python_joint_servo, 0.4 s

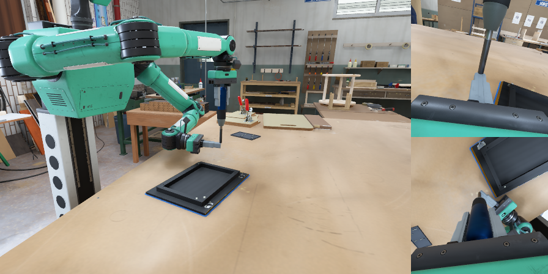R joints 96 -10 -89 71 -84 92 -75, 545 200 257, 0 0 -100, -42 -91 0, 34. L joints 34 41 -84 120 -49 -94 -83, 533 197 81, 96 26 -5, 26 -97 0, 0. Torso joints 609. Base. Camera 913 -687 391, -43 86 -28, 90 44 0
right.servo_j([1.683, -0.169, -1.557, 1.231, -1.468, 1.604, -1.305])
right.gripper.move(0.034)
left.servo_j([0.592, 0.719, -1.460, 2.087, -0.848, -1.634, -1.452])
left.gripper.move(0.000)
torso.move(0.609)
base.move(0.000, 0.000, 0.000)

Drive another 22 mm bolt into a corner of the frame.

right.servo_j([1.682, -0.168, -1.557, 1.232, -1.467, 1.604, -1.305])
right.gripper.move(0.000)
left.servo_j([0.592, 0.720, -1.462, 2.086, -0.854, -1.634, -1.452])
left.gripper.move(0.012)
